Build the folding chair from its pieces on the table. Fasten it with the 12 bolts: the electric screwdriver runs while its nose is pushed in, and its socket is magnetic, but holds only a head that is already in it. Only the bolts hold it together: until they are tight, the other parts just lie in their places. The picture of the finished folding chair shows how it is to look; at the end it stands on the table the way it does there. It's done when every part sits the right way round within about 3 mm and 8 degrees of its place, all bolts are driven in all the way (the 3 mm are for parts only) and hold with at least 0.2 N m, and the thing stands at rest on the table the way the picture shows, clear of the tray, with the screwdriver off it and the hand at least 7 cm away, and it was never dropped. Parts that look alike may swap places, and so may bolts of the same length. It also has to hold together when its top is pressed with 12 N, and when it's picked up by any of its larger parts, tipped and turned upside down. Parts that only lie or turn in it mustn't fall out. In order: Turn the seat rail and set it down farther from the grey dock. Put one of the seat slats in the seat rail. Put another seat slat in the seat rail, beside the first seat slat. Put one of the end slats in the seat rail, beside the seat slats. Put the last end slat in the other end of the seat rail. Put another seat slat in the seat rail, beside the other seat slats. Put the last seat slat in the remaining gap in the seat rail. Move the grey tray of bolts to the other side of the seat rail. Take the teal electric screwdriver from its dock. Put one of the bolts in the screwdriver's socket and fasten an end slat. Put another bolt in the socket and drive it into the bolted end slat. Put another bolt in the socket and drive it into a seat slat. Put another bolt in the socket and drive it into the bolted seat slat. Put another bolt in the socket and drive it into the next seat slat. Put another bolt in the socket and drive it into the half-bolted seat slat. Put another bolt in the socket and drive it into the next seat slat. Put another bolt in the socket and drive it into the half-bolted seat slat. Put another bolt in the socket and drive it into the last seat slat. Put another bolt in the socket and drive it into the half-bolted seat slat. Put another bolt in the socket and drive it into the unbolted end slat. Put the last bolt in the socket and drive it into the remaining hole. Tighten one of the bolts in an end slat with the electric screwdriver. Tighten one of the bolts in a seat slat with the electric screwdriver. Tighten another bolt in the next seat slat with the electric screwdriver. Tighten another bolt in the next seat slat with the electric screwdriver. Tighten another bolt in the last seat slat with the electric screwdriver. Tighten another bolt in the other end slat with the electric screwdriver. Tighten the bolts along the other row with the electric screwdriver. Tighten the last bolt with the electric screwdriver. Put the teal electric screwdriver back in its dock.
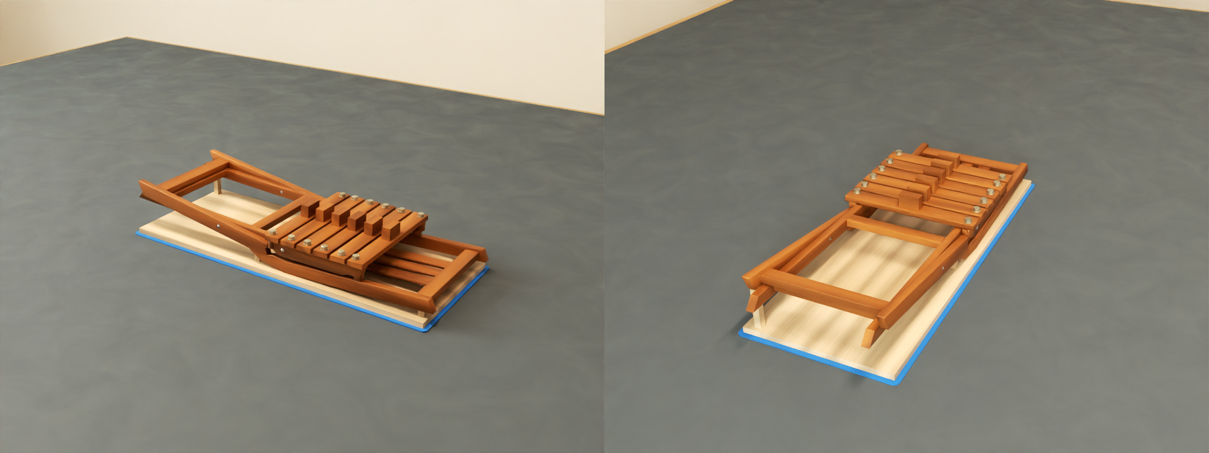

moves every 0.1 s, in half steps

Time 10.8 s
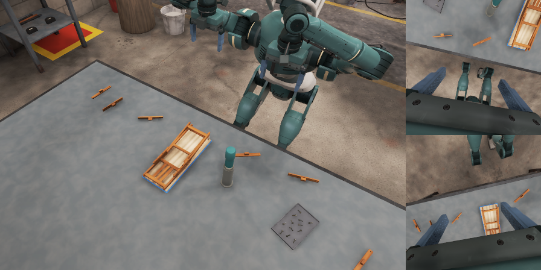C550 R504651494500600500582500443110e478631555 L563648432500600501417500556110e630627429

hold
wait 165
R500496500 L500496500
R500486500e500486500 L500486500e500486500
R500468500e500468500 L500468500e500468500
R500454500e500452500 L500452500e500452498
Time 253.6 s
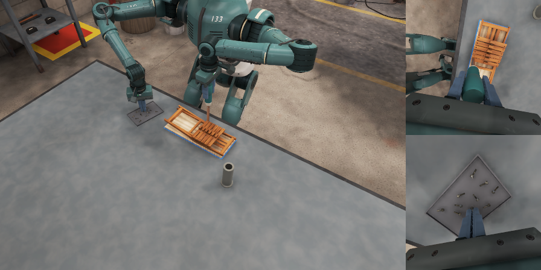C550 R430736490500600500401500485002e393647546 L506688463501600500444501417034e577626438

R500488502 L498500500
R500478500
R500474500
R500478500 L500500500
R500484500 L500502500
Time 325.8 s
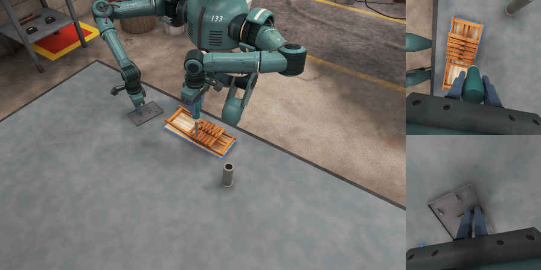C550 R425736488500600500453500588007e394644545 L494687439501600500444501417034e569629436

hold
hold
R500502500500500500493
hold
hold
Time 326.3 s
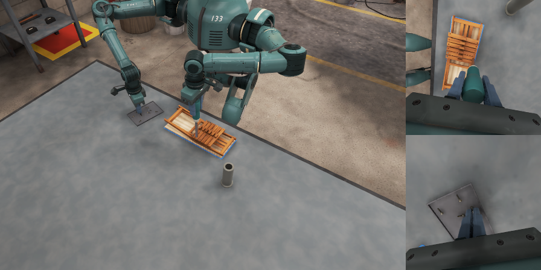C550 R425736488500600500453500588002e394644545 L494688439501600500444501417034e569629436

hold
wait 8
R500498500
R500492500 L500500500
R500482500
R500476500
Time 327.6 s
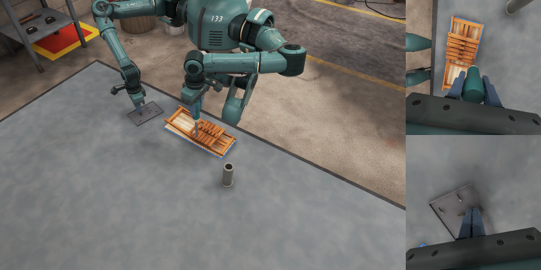C550 R425734488500600500453500588002e394644546 L494688439501600500444501417034e569629436

R500476500 L500500502
R500480500
R500486500 L500502500
L500502500
L500502500
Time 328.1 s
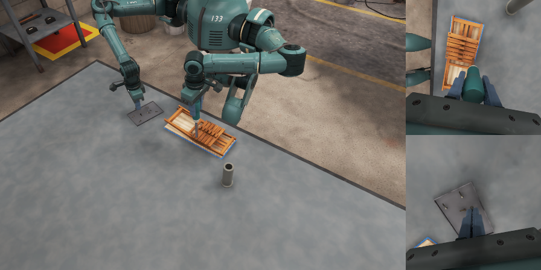C550 R425730487500600500453500588002e393642547 L494688439501600500444501417034e569629435

hold
L500500500
L500500500
hold
L500500500
hold
L500500500
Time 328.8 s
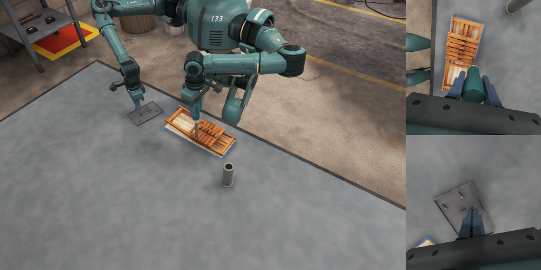C550 R425730487500600500453500588002e393642547 L494689439501600500444501417034e569629435

hold
hold
hold
hold
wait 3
R502496498500496500500 L500504500
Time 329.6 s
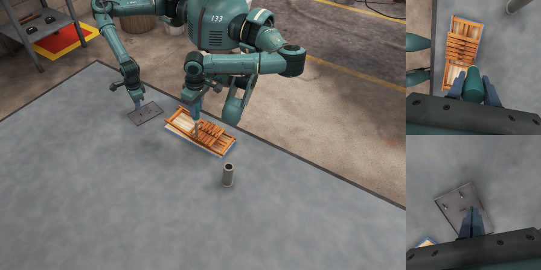C550 R425730487500600500453500588002e393642547 L494689439501600500444501417034e569629435

R509488495498490498500 L500510500
R522476490495480493500 L500512500
R535464484494466489500
R551454476491452484500 L500508500
R564450470485438481500e503490494
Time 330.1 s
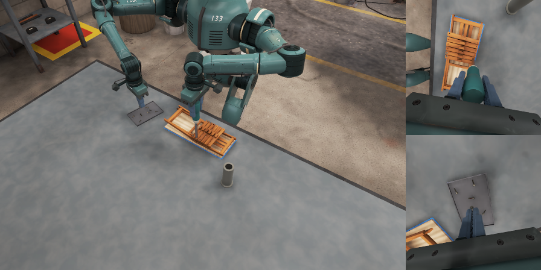C550 R432723484507600496433508574002e393640547 L494689439501600500444501417034e568630435

R575456466479428480500
R584468462473420479500 L500510500
R590482461467416480500
R592488459461414481500
R592494459454414482500
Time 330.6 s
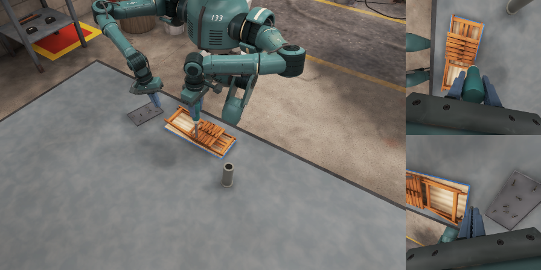C550 R454715475531594485406533508002e395644542 L494690439501600500444501417034e568629435

R593496457450414485500e513544472
R593500457446418487500
R594504459441422490500
R592514461439428491500 L500508500
R584524462440436494500
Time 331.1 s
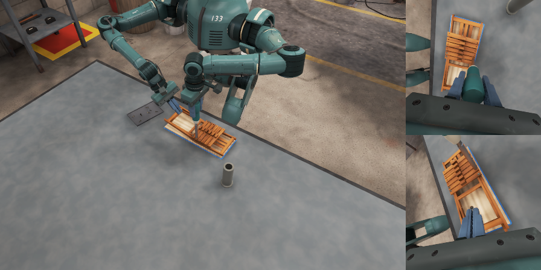C550 R478716464556579474433525430002e400658534 L494690439501600500444501417034e568630435

R573532466448448495500
R560536470460464497500
R547536474474478498500 L500508500
R530532481486490500500
R516526489
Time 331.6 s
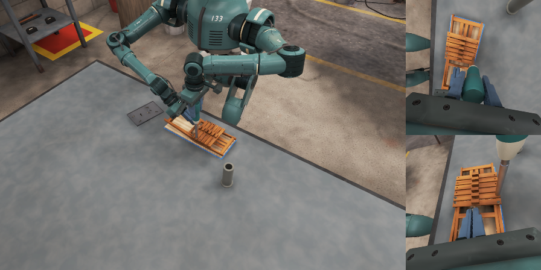C550 R493724457567568470458501409002e407672529 L494690439501600500444501417034e568630435

R507520493 L500504500
R503514496500500500500 L500500500
L500500500
R500506500 L500500500
hold
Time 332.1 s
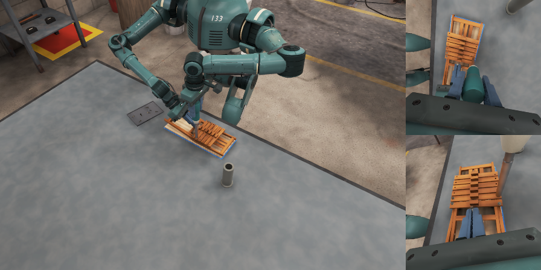C550 R494726456567568469458500409002e409673528 L494690440501600500444501417034e568630435

hold
hold
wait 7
L500504498
L500508498
L500512500
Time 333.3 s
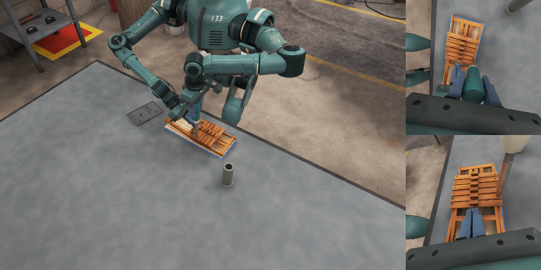C550 R494726456567568469458500409002e409673528 L494690439501600500444501417034e568630435

hold
hold
hold
L500508498
hold
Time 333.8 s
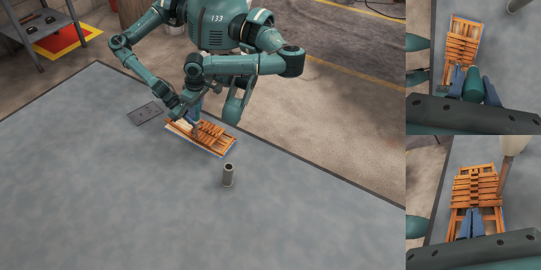C550 R494726456567568469458500409002e409673528 L494690440501600500444500417034e568630435

hold
L500508500
hold
L500506500
L500504498
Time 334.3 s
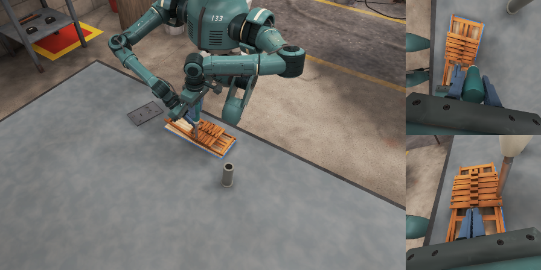C550 R494726456567568469458500409002e409673528 L494690440501600500444500417034e568630435

L500500498
L500498500
R498506502 L500500500
hold
hold
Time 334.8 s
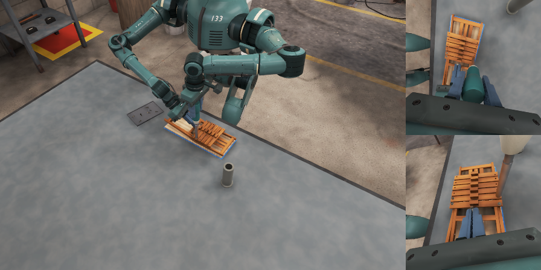C550 R494726456567568469458500409002e409673528 L494690439501600500444500417034e569630435

hold
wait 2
L500500500
L500496500
L500492500e500490502
L500484500
